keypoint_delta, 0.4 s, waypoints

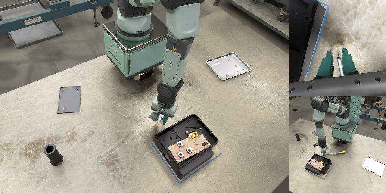R 132 791 481, 0 100 0, -92 0 40, 24. Camera 829, 6 80 60, 100 -8 0

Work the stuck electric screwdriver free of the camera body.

R498504499494500505509500498
